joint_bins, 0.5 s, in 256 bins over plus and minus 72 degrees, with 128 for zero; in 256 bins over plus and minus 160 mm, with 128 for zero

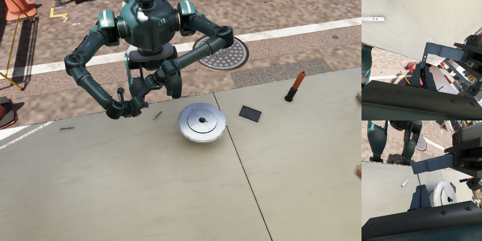R joints 96 31 -107 67 -28 88 15, 475 -96 959, -50 61 -61, 0 71 71, 1. L joints 105 21 -106 101 -61 35 96, 424 -106 978, 0 -71 -71, 49 -62 61, 9. Torso joints 338. Base. Camera 1240 -89 1914, -55 12 -83, 22 98 0

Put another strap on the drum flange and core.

128 128 128 128 128 128 128 32 128 128 128 128 128 128 128 17 128 128 128 128
